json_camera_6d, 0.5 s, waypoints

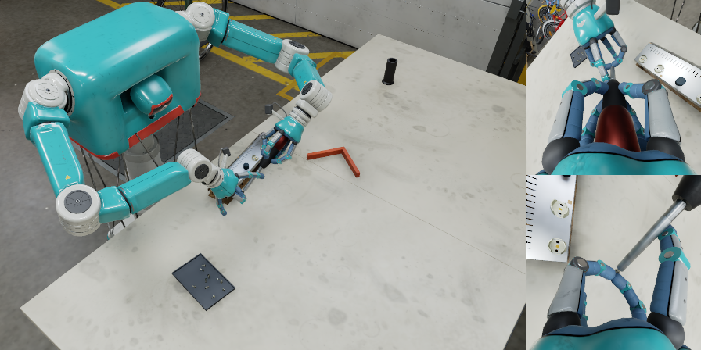R -58 56 1387, 53 37 76, 46 62 -63, 0, tips 0 -6 109, 76 0 122, 0 5 109, -76 0 122. L 18 -50 1373, -60 79 9, -71 -59 38, 22, tips 0 18 120, 18 0 120, 0 -17 119, -18 0 120. Base. Camera 1091, 0 -71 -70
{"right": {"position": [-0.058, 0.056, 1.387], "rotation": [0.707, -0.689, -0.161, 0.464, 0.623, -0.630], "gripper": 0.000, "thumb": [0.000, -0.006, 0.109], "index": [0.076, 0.000, 0.122], "middle": [0.000, 0.005, 0.109], "ring": [-0.076, 0.000, 0.122]}, "left": {"position": [0.018, -0.050, 1.373], "rotation": [-0.354, -0.163, -0.921, -0.713, -0.590, 0.379], "gripper": 0.022, "thumb": [0.000, 0.018, 0.120], "index": [0.018, 0.000, 0.120], "middle": [0.000, -0.017, 0.119], "ring": [-0.018, 0.000, 0.120]}, "base": [0.000, 0.000, 0.000]}

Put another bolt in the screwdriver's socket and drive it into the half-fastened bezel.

{"right": {"position": [-0.058, 0.056, 1.387], "rotation": [0.707, -0.689, -0.161, 0.464, 0.623, -0.630], "gripper": 0.000, "thumb": [0.000, 0.000, 0.105], "index": [0.076, 0.000, 0.122], "middle": [0.000, -0.006, 0.100], "ring": [-0.076, 0.000, 0.121]}, "left": {"position": [0.014, -0.046, 1.374], "rotation": [-0.354, -0.163, -0.921, -0.714, -0.589, 0.379], "gripper": 0.007, "thumb": [0.000, -0.001, 0.108], "index": [-0.009, 0.004, 0.103], "middle": [0.001, 0.007, 0.104], "ring": [0.008, 0.004, 0.103]}, "base": [0.000, 0.000, 0.000]}
